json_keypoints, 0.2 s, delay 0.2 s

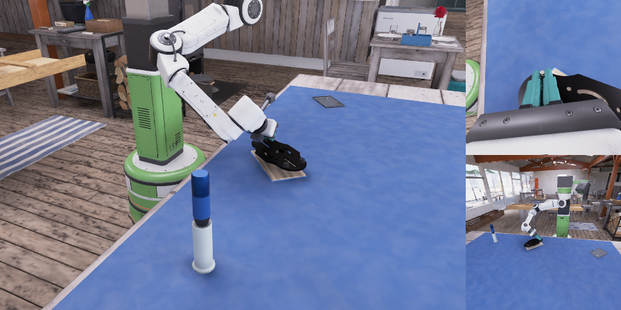R 536 -233 62, 6 78 -62, 100 -8 0, 8. Base. Camera 891 -1287 557, -37 81 -46, 91 42 0
{"arm": {"points": [528.7, -326.8, 136.6, 521.6, -231.9, 62.2, 549.7, -234.0, 62.1]}, "base": [0.0, 0.0, 0.000]}

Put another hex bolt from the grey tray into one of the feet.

{"arm": {"points": [529.1, -326.6, 136.6, 514.9, -231.2, 62.2, 556.9, -234.4, 62.0]}}
